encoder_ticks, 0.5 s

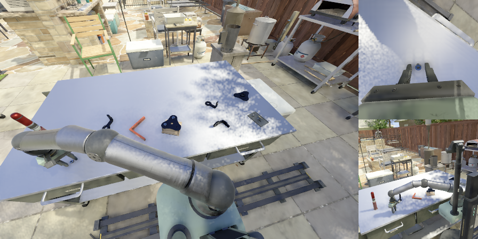R joints -59 67 16 42 -15 73 35, 353 644 15, 0 -1 -100, -58 82 0, 34. Torso joints 405. Base. Head -13 52. Camera 6 133 650, 60 -14 -78, -23 -97 0
1380,2810,2229,2521,1872,2879,2442,34,405,0,0,2048,1896,2636

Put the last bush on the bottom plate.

1379,2811,2229,2521,1872,2878,2443,5,405,0,0,2048,1896,2636
